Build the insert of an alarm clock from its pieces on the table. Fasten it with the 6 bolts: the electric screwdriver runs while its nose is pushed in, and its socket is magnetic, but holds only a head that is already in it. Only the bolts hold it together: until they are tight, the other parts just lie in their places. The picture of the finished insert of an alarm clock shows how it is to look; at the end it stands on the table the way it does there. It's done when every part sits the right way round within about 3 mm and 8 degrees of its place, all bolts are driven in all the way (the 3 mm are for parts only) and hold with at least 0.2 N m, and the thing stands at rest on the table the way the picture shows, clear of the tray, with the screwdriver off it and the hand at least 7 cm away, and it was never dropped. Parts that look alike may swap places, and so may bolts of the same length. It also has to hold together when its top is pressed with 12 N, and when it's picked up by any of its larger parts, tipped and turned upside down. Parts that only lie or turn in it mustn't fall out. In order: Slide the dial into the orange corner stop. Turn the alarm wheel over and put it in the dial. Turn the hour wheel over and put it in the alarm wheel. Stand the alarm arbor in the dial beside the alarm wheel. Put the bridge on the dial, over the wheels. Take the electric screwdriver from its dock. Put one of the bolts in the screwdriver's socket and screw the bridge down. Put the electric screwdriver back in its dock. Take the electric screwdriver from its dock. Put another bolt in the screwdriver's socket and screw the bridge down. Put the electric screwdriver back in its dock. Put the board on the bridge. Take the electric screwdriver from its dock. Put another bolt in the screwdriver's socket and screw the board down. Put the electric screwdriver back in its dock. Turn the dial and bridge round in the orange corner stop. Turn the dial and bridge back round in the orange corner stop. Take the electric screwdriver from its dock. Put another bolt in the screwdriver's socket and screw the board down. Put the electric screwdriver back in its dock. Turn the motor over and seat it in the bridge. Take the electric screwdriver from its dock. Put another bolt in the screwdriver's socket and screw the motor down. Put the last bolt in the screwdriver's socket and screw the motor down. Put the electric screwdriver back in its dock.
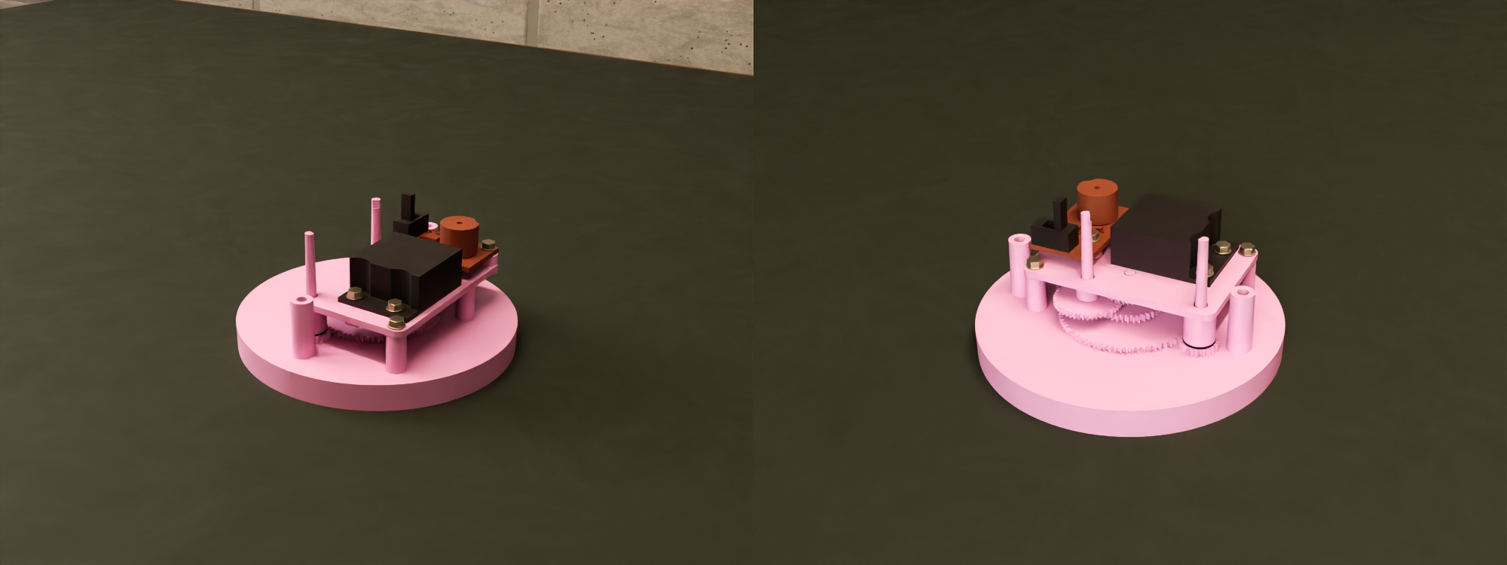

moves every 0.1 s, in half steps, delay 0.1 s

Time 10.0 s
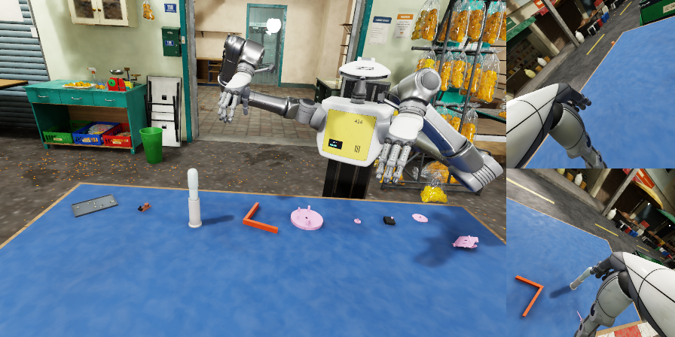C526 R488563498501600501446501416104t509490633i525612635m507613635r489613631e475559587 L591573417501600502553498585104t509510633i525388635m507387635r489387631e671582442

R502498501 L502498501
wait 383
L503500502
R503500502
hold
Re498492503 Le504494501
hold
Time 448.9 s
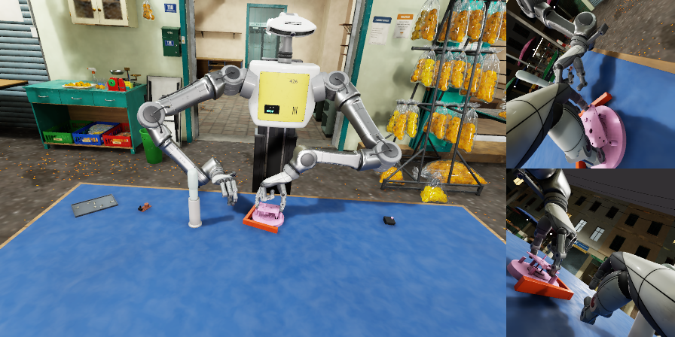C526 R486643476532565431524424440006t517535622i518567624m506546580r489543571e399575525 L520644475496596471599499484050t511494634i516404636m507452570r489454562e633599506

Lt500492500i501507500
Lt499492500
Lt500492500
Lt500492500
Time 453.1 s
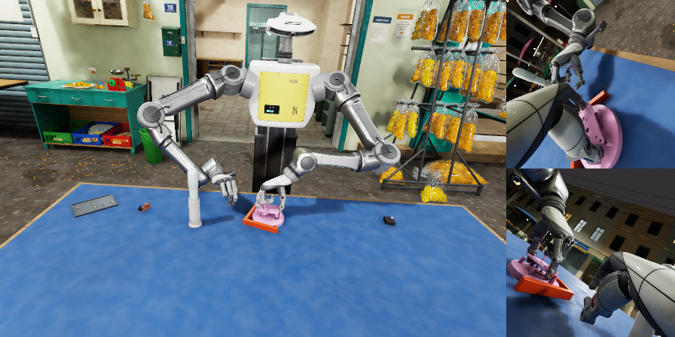C526 R486643476532565431524424440006t517535622i518567624m506547580r489543571e399575525 L520647475496596471599500485042t512489634i516409635m507453577r489456568e633601507

hold
hold
Lm500500501
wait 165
L503498502
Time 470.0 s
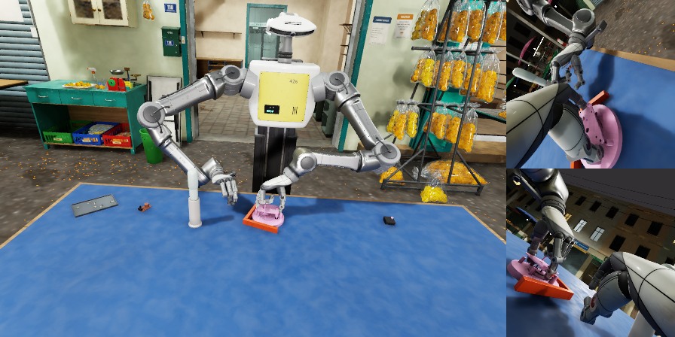C526 R486643476532565431524424440006t517535622i518567624m506547580r489543571e399575525 L520647475496596471599500485042t512489634i517409635m507453579r489456570e633601507

hold
hold
hold
hold
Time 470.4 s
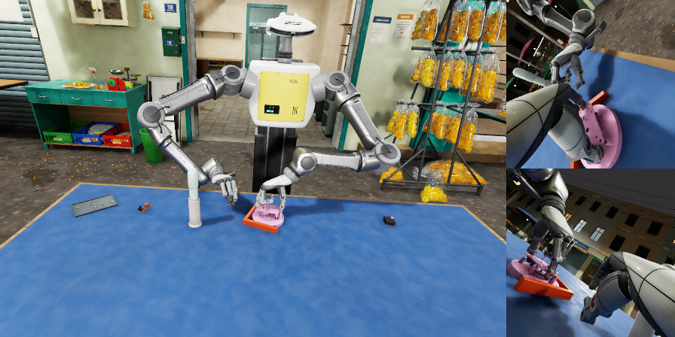C526 R486643476532565431524424440006t517535622i518567624m506547580r489543571e399575525 L520647475496596471599500485042t512489634i517408635m507453579r489456570e633601507

hold
Lt501500500
hold
hold
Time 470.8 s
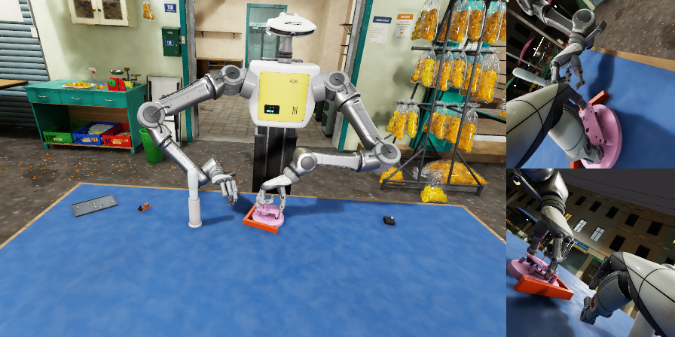C526 R486643476532565431524424440006t517535622i518567624m506547580r489543571e399575525 L520647475496596471599500485043t512489634i517408635m507453579r489456570e633601507

hold
hold
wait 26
Li499501500
hold
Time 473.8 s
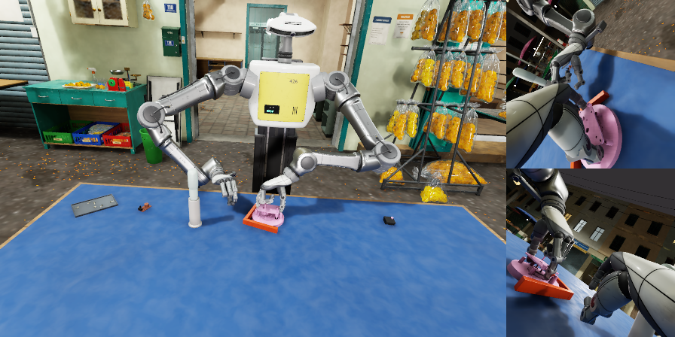C526 R486643476532565431524424440006t517535622i518567624m506547580r489543571e399575525 L520647475496596471599500485043t512490634i517408635m507453579r489456570e633601507

hold
hold
hold
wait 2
L502500501
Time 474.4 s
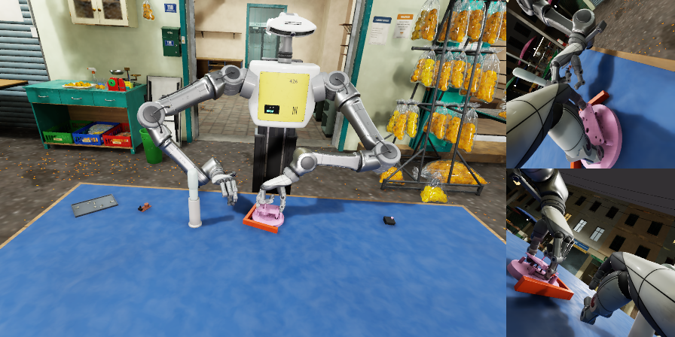C526 R486643476532565431524424440006t517535622i518567624m506547580r489543571e399575525 L520647475496596471599500485043t512490634i516409635m507453579r489456570e633601507

L503502500501502498500i501500500
hold
L502500501
L500500503
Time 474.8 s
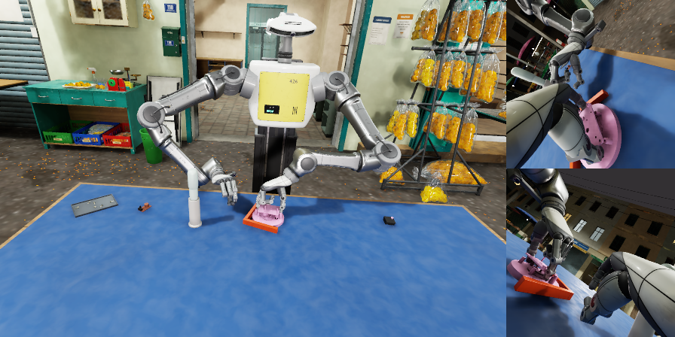C526 R486643476532565431524424439006t517535622i518567624m506547580r489543571e399575525 L520647475496596472599499484043t512490634i517408635m507453579r489456570e633600507

L500500503
L500500503
hold
hold
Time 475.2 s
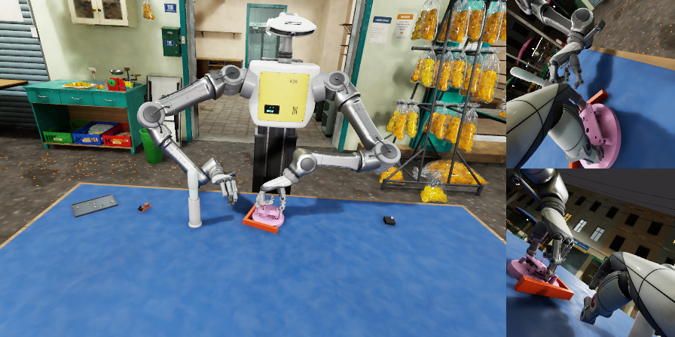C526 R486643476532565431524424440006t517535622i518567624m506547580r489543571e399575525 L520648475496596472599499484043t512490634i517408635m507453579r489456570e632600507

hold
hold
hold
hold
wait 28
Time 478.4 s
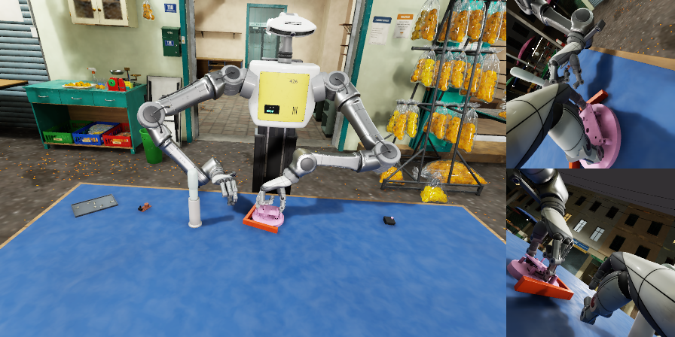C526 R486643476532565431524424440006t517535622i518567624m506547580r489543571e399575525 L520648475496596472599499484043t512490634i517408635m507453579r489456570e632600507

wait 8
Lt500501500i500499500m500500501r500500501
Lt500502500i500498500m500500502r500500502
hold
Lt500503500i500497500
hold
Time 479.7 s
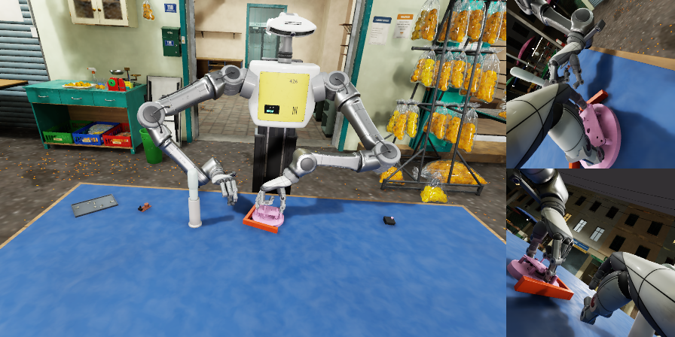C526 R486643476532565431524424440006t517535622i518567624m506547580r489543571e399575525 L520648475496596472599499484047t512492634i517406635m507453580r489456571e632600507

hold
Lt500501500
Lt500502500i500498500
hold
Lt500502500
hold
Lt500502500i500498500
hold
hold
Lt500501500
Lt500504500i500497500
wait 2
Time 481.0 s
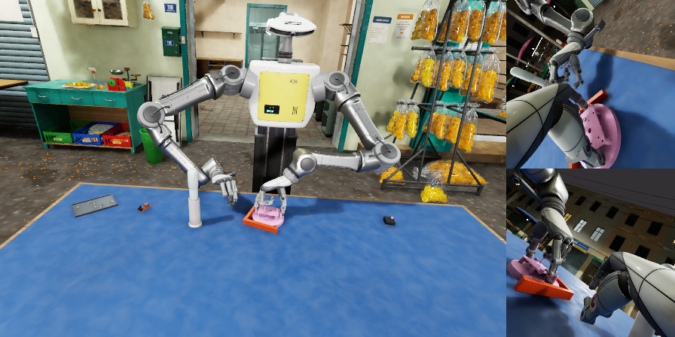C526 R486643476532565431524424440006t517535622i518567624m506547580r489543571e399575525 L520648475496596472599499484057t510499634i516399635m507453580r489456571e632600507

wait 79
L500494503
L500484503
L502472501
L504460501
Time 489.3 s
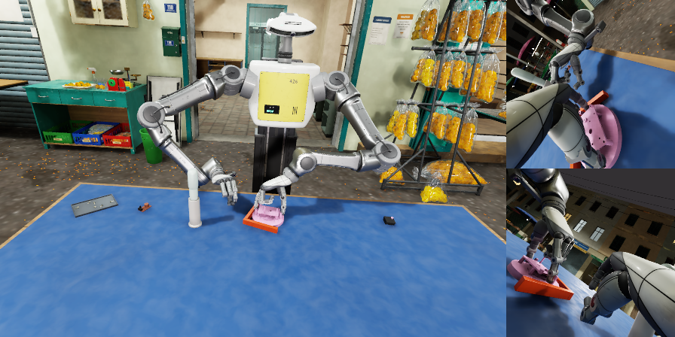C526 R486643476532565431524424440006t517535622i518567624m506547580r489543571e399575525 L520646475496596472599499484059t510501634i516398635m507453580r489456571e632600506

L504448501
L503446502
L500454503
L500470500
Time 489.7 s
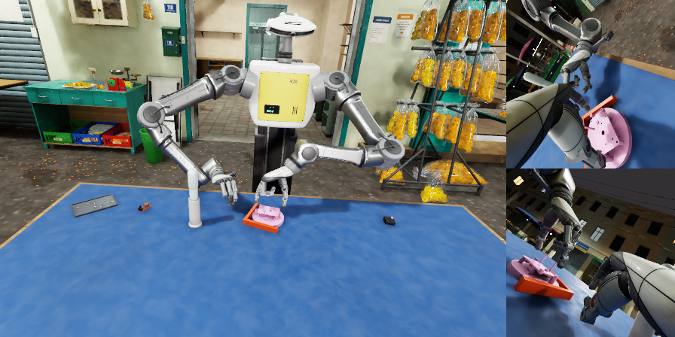C526 R486643476532565431524424440006t517535622i518567624m506547580r489543571e399575525 L520636475496596472599499484059t510501634i516398635m507453580r489456571e634595503

L500484500
hold
hold
hold
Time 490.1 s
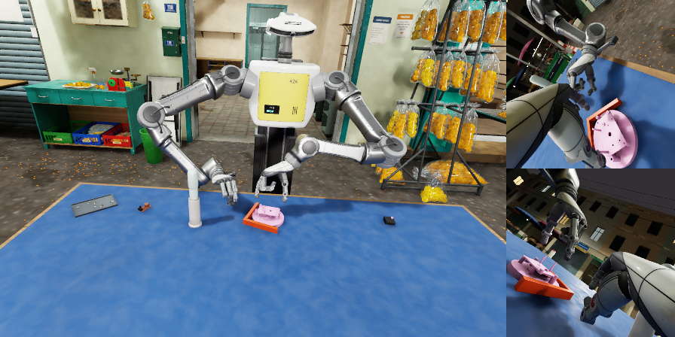C526 R486643476532565431524424440006t517535622i518567624m506547580r489543571e399575525 L520632475496596472599499484059t510501634i516398635m507453580r489456571e633593501

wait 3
B500499500
B500491500
B499477499
B499462499
